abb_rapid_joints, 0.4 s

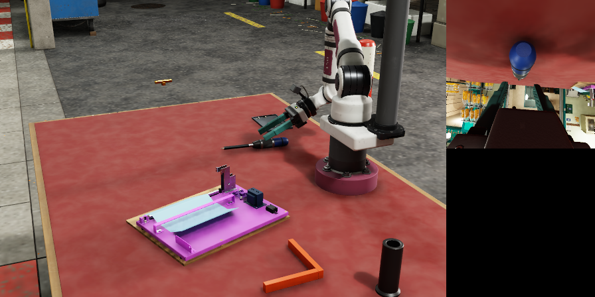R joints 110 53 125 55 73 -18, 111 -304 811, 88 -10 -47, 12 99 0, 46. Camera 795 1218 1456, -31 -87 -38, -94 34 -2
MoveAbsJ [109.7,53.2,125.2,55.3,73.4,-18.2], vmax, fine, tool0;
g_MoveTo 45.7;

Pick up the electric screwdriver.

MoveAbsJ [109.6,54.1,124.7,55.7,73.3,-18.6], vmax, fine, tool0;
